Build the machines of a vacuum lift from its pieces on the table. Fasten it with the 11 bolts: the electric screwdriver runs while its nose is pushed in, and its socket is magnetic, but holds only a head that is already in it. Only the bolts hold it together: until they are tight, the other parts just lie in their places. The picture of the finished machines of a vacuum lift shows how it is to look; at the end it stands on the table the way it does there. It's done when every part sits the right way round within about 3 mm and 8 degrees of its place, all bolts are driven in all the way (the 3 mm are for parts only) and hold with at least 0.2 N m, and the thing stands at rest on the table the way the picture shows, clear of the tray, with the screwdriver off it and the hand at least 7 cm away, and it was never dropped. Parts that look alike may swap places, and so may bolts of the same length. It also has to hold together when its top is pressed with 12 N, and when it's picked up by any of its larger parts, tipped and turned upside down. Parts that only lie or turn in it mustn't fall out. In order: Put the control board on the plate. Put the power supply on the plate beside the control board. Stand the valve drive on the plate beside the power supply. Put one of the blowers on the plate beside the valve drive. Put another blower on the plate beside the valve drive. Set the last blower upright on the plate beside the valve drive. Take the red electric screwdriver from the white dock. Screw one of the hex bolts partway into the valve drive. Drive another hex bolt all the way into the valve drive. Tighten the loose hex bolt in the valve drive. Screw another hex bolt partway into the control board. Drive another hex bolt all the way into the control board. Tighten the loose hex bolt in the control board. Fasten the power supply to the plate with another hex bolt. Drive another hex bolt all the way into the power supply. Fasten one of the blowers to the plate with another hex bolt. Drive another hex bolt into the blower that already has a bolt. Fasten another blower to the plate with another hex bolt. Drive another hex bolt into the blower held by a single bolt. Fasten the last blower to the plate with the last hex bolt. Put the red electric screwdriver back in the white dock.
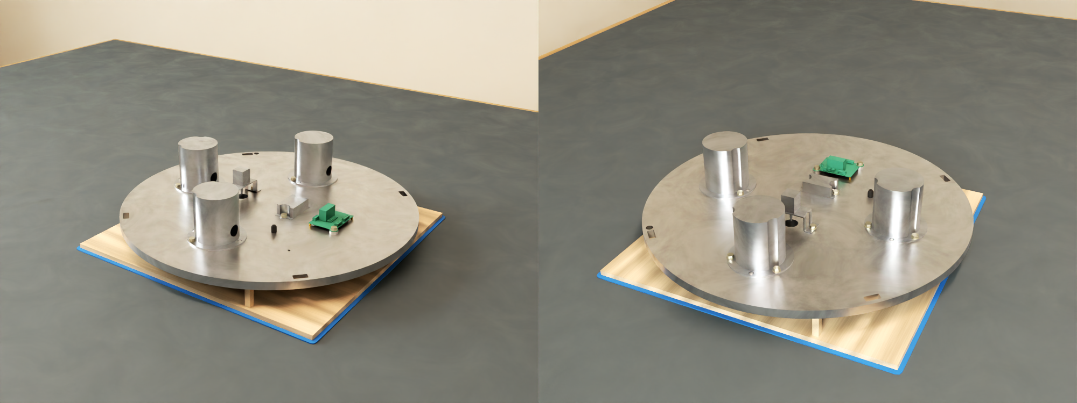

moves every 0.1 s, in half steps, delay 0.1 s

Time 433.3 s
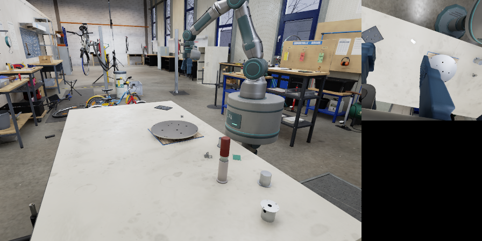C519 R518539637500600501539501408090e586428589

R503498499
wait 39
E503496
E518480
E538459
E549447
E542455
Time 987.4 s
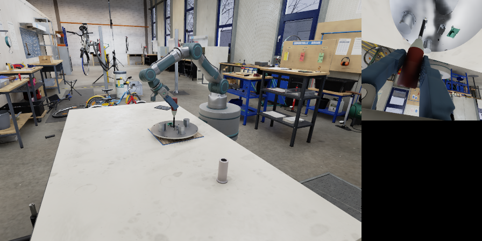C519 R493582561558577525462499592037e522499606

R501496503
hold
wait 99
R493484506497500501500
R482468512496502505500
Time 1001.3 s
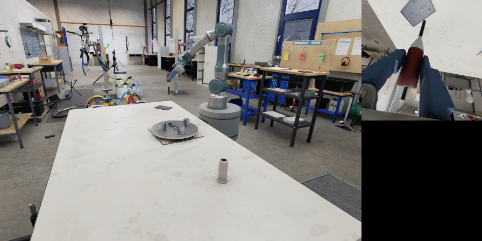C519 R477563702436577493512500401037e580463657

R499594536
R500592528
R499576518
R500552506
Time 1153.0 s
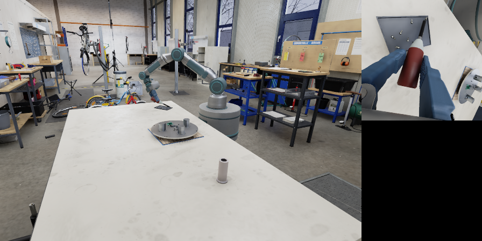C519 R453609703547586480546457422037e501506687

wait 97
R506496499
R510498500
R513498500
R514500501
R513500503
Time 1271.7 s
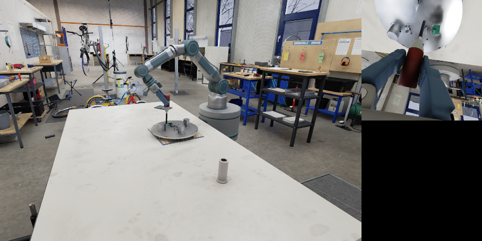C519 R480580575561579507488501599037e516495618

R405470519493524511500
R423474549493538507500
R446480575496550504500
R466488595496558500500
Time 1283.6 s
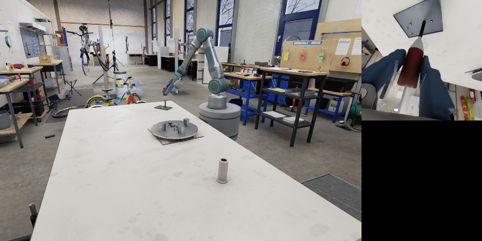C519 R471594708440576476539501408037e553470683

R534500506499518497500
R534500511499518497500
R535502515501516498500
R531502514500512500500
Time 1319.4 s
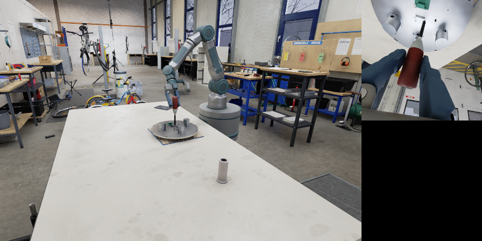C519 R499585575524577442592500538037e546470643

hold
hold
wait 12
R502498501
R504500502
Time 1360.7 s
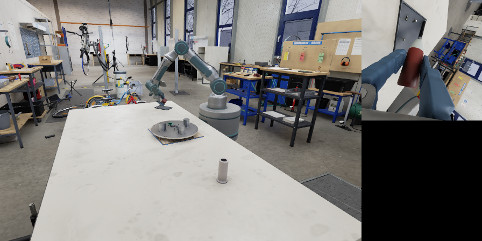C519 R468608707536563569530422555037e506494660

R507484483
R509482475
R511484474
R510488481
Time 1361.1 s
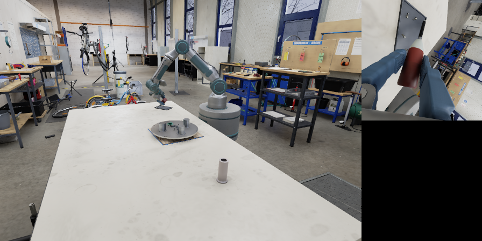C519 R469606704535563569530422555037e507492659

hold
hold
hold
hold
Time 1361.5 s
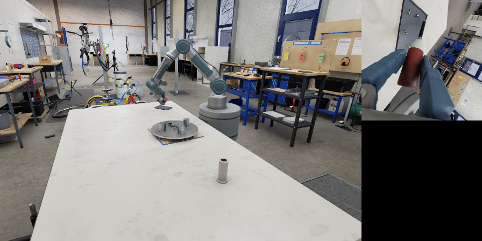C519 R470605702536563569530422555037e508492658

hold
hold
hold
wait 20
R502486499
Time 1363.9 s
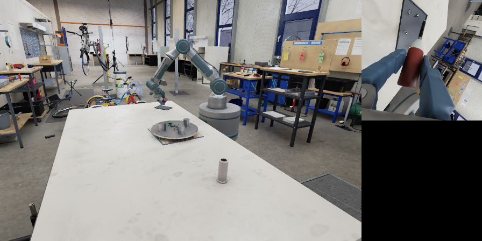C519 R470605702536563569530422555037e508492658

R502470499
R502444499
R504416500
R502398499
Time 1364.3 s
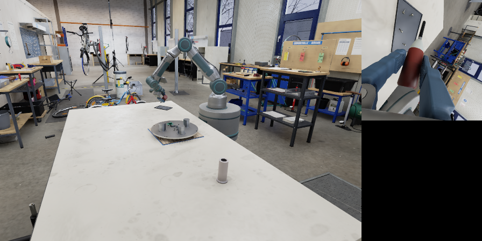C519 R470597702536563569530422555037e512489658

R497392499
R499396489500502500500
R509402475496504502500
R520420449492508502500
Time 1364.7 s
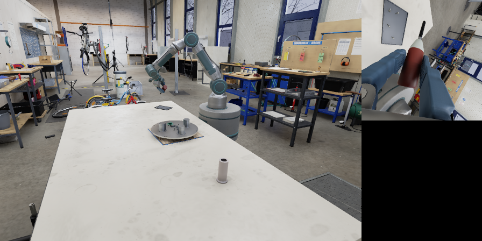C519 R470575701536564568531423556037e523480658

R527444424486514503500
R531472405481518504500
R538490396480518502500
R539498394479518501500
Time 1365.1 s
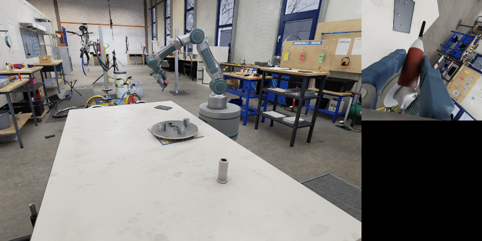C519 R476566684540572557538430561037e532474655

R536502393478520503500
R533502392478520504500
R534498390478520504500
R533498392477520504500
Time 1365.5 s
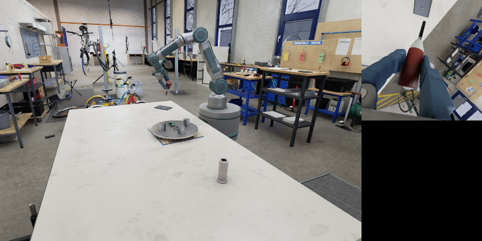C519 R484566658545581537549443565037e539472650

R535500397477520504500
R537502397477518505500
R540502396477518503500
R539502393477520503500
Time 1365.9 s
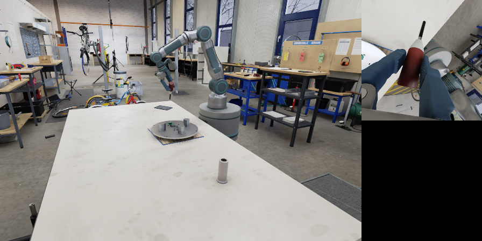C519 R490566639546586521558453567037e543470649

R535502394478520504500
R535498393478520504500
R533496393476520504500
R534496395478520503500
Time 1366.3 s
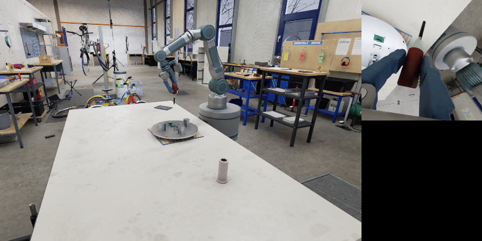C519 R498567616545590500568466564037e548468647

R537500396478520503500
R537498394478520504500
R537496397478520504500
R534494398476518504500
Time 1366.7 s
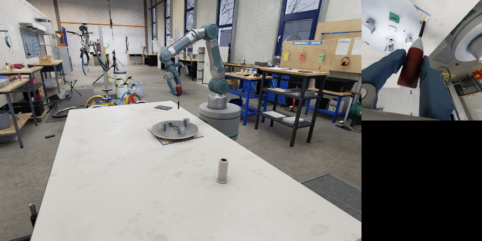C519 R505567593541589481577477559037e553467645

R532496398476518504500
R530498397477520503500
R532498399477520503500
R531494399478520504500
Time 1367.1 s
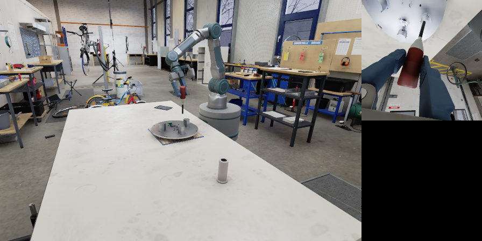C519 R512567571535586462585488551037e558466644

R533494398478520504500
R528502405479518503500
R520518419481516502500
R508538447487510501500
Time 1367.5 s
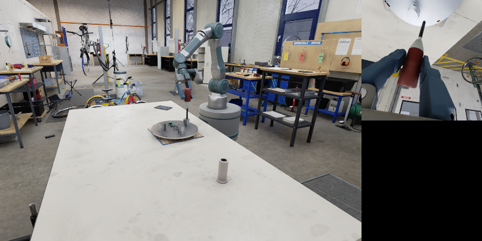C519 R518567550527579445591498541037e561466641

R498556480493506501500
R491558501
R491548507
R494528504
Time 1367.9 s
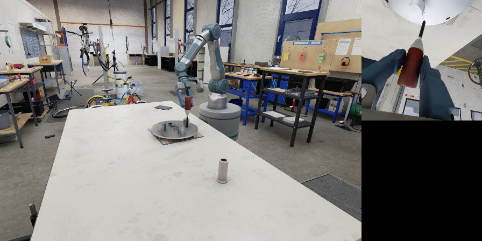C519 R518578545524577441592500538037e556468635

R498510504
hold
R501496503
hold
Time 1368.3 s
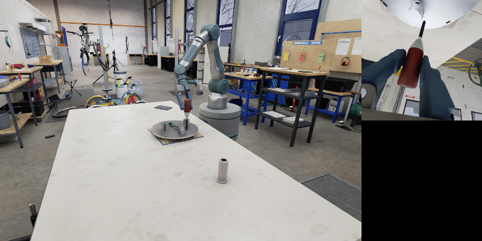C519 R518581545524577441593500538037e554469634

hold
hold
hold
hold
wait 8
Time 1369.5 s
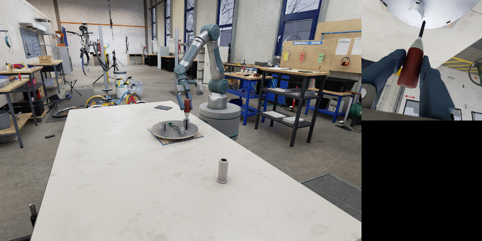C519 R517581545524577441593500538037e553469633

hold
hold
hold
hold
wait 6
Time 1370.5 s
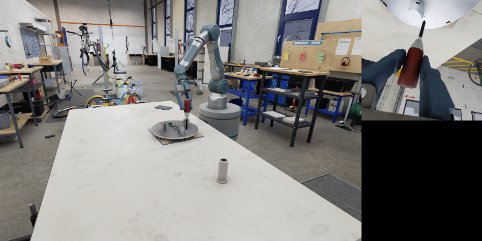C519 R517581545524577441593500538037e553469633

hold
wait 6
R498498504
R496502505
R493506506
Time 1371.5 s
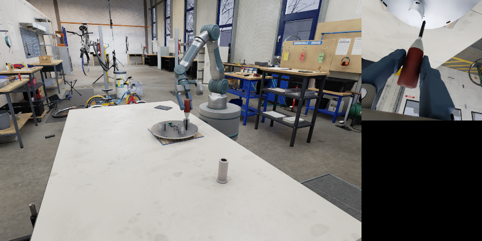C519 R517582545524577441593500538037e553470633

R493508506
R494506504
R497502503
R499500502
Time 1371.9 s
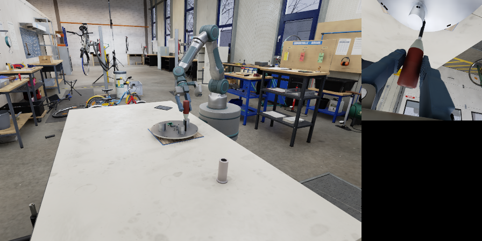C519 R516584545524577441593500538037e551470632

R501500503
hold
hold
R501496503
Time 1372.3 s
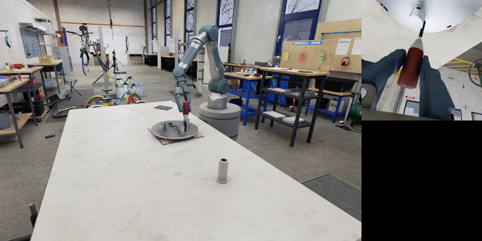C519 R516585545524577441593500538037e551471632

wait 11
R501498503
R499498502
R499500502
R499500502
hold
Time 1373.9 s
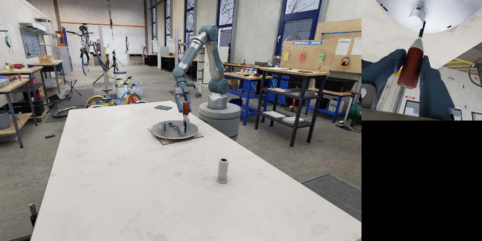C519 R515585545524577441593500538037e550471631

R501500503
R503502503
R503504503
R503506503
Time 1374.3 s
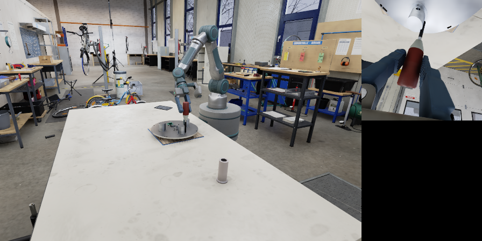C519 R516586545524577441593500538037e550471631

R504508502
R503506503
hold
hold
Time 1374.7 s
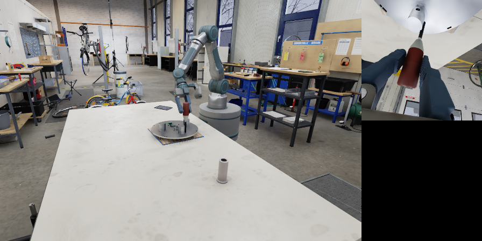C519 R516587545524577441593501538037e550471631

hold
hold
hold
hold
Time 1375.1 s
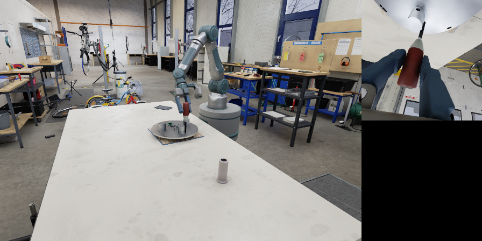C519 R516587545524577441593501538037e550471631

hold
hold
hold
hold
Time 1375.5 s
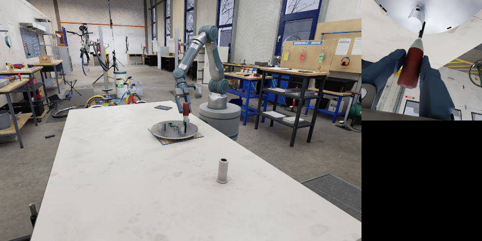C519 R516587545524577441593501538037e550471631

hold
hold
hold
hold
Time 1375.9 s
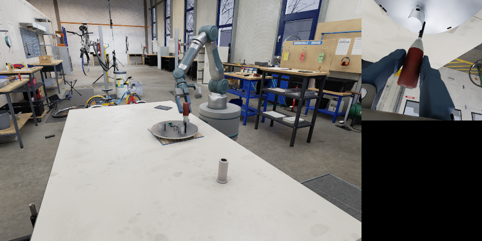C519 R516587545524577441593501538037e550471631

hold
hold
hold
hold
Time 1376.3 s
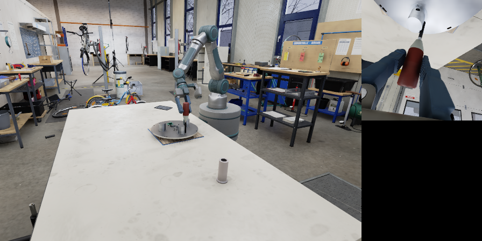C519 R516587545524577441593501538037e550471631

hold
hold
hold
R501504503
hold
